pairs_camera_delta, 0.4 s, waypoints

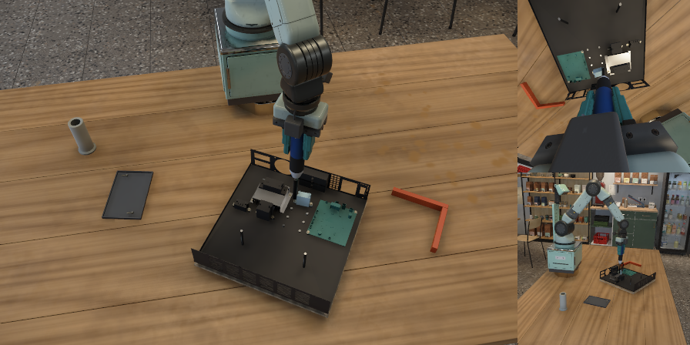R 82 -49 932, 2 64 77, -92 -29 27, 32. Camera 892, -2 -64 -76

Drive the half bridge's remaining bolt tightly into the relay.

position x=-1 y=+1 z=+1 grip=-31
